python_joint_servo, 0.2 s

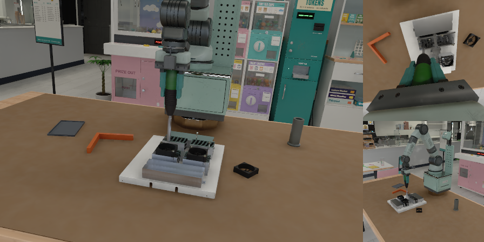R joints 1 23 -1 127 1 30 -1, 371 -36 214, 0 0 -100, 1 100 0, 37. Camera 1210 152 428, -93 -17 -33, -20 98 7
arm.servo_j([0.009, 0.407, -0.009, 2.219, 0.012, 0.516, -0.022])
arm.gripper.move(0.037)

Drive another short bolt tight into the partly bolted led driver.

arm.servo_j([0.009, 0.413, -0.009, 2.222, 0.012, 0.506, -0.022])
arm.gripper.move(0.000)
